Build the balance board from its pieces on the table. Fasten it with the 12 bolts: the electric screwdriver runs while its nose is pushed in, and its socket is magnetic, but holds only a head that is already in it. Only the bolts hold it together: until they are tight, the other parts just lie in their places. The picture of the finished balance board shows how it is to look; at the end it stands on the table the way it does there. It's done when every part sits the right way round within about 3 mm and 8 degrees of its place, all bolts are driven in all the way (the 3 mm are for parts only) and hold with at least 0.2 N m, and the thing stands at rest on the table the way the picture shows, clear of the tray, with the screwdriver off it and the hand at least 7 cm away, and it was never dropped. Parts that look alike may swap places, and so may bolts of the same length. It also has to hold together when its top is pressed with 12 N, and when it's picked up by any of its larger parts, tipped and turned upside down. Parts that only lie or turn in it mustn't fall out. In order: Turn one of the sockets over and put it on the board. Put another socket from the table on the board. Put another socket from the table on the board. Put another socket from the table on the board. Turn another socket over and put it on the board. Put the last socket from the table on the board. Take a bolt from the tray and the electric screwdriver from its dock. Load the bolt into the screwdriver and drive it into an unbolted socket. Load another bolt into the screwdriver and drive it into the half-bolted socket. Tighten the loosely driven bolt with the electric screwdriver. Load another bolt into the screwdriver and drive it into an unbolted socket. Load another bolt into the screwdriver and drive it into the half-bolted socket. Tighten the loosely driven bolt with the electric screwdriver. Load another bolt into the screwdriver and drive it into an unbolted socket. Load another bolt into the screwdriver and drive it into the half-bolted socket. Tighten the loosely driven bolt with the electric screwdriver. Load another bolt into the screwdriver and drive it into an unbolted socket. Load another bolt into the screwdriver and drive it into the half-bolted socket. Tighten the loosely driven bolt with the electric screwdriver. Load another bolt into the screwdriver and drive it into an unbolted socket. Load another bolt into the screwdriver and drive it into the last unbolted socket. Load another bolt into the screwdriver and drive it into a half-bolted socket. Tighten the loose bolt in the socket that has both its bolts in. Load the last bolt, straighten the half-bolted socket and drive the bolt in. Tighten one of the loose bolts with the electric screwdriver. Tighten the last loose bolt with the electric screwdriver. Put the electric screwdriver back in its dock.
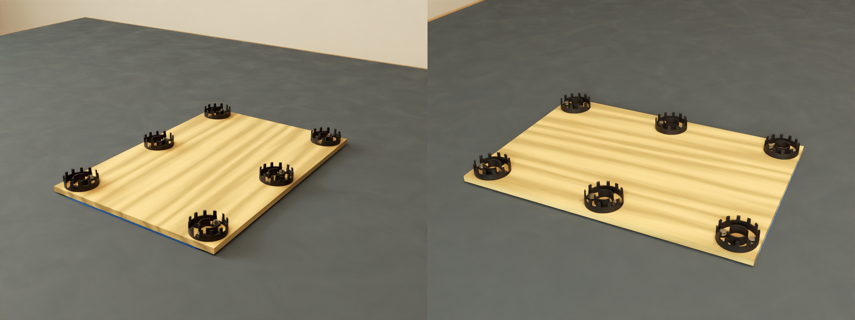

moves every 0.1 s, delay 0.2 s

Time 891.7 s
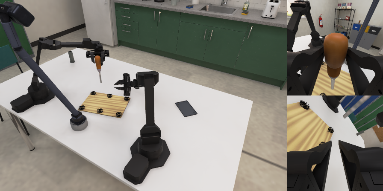C538 R453689513416542536491425566015 L433645507520522404403492478037

R519496508521488487500
R520496508521488487496
R520496508520488487500
R521497507520488487500
R522498507520487487500 L501488498
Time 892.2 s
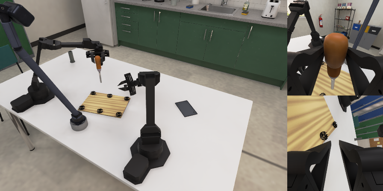C538 R459691514419548533467415542014 L433645507520522404403492478037

R522498506520487487500 L506487497499498497500
R522497506519487487500 L513488497498496496500
R522497506519486487500 L523490496499493495500
R522497506519486487500 L534493495499491494500
R523497506519486487500 L546497494499488494500
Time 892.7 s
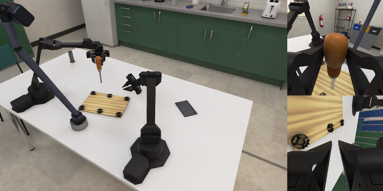C538 R468693514423556531445417511013 L435645507522521405403492476037

R524497506519486487503 L555501494499485494500
R525497506518485486500 L560503494499482494500
R526497506518485486496 L563505495499480494500
R526497506517485486500 L563505495499480494500
R527498506517485486500 L561506495499480494500
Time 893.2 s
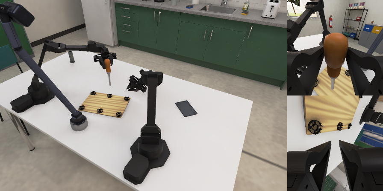C538 R475695514427562529432428483016 L451651506538521410408495461037

R527499505517484486500 L555508496499482494500
R528499505517484486500 L547508496499484494500
R529498505516483487500 L538508496499487495500
R530498505515483486503 L528506496499491495500
R531498505515483486500 L517506495499494496500
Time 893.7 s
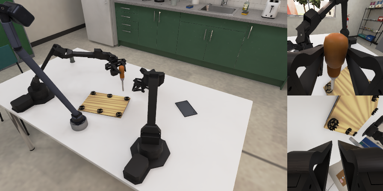C538 R485698514434570527427449454012 L473662505560521422421497439037

R531498505515483486500 L509503494499497497500
R531498504514483486496 L504497494
R532498503514483486500 L501495495
R532497503513482486500
R533497503513481486500
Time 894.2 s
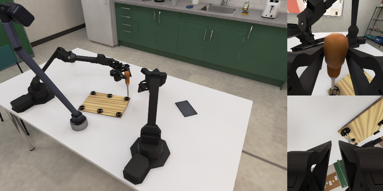C538 R497700514442578524435475428012 L480671504566521428427497432037

R534496503512481486500
R534497501512481486500
R534497500511481486500
R534498499511481485503
R534496499510481485500
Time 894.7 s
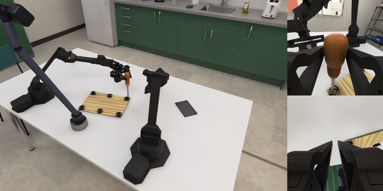C538 R507702512450584522452495412011 L480672504566521428427497432037

R535495498510480485496
R536493499509480486500
R537492499509480486500
R538492499508480486500
R538492498507479485500
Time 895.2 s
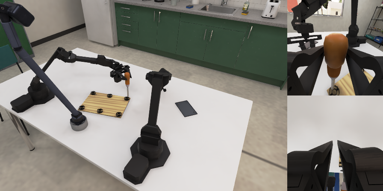C538 R521704509462591518482512402010 L480672504566521428427497432037

R539492497506479485500
R539492497506479486500
R539491496505479486500
R540491496504479486500
R541491494503479486500
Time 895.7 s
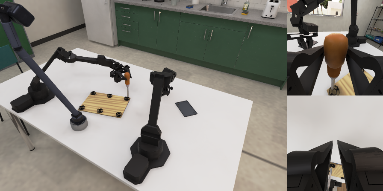C538 R533704507473595515512518402010 L480672504566521428427497432037

R542491494503478486500
R543490493502478486500
R543489493501478486500
R542489493500479487500
R540491493499479487500
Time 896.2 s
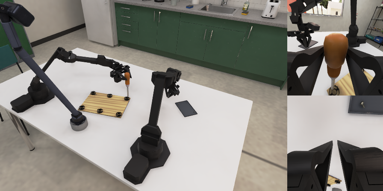C538 R547704503486598511544516411010 L480672504566521428427497432037

R538494493499481488500
R534499492499483490500
R527508492499487492500
R520514493499491494500
R512519493
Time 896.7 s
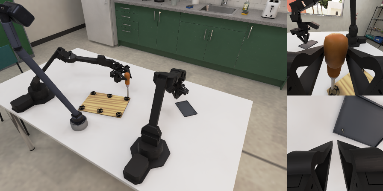C538 R560703498499600505569504428010 L480673504566521428427497432037

R506519495499497498500
R504515497
R504509499
hold
hold
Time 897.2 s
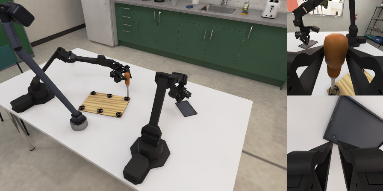C538 R565711496503600503575499434010 L480673504566521428427497432037

hold
hold
hold
hold
hold
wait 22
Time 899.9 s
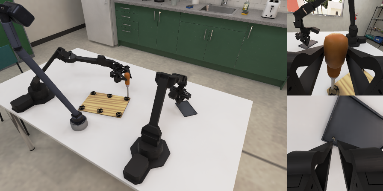C538 R565712496503600503575499434010 L480673504566521428427497432037

hold
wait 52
R504496502502500499504
R505496506
R506496510
R508496513
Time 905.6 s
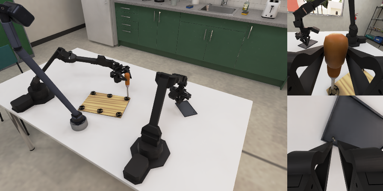C538 R565713496504600503575499434014 L480673504566522428427497432037

R508495515
R507496513
R505497511 L501482497
R503497508502500499503 L501483496
R502496507 L502485495
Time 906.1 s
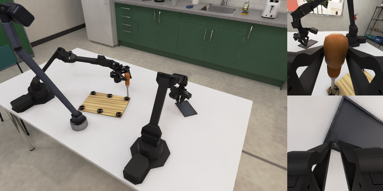C538 R566714499503600502575499434014 L480673504566522428427497432037

R502495507502500499495 L502488495
R502495507502500499491 L503490495
L503489496
R502493507502500499497 L503487497
R502493506
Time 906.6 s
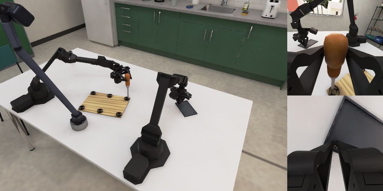C538 R567715499503600502575499434007 L481675503566522428427497432037

L503481498
hold
hold
L503481498
hold
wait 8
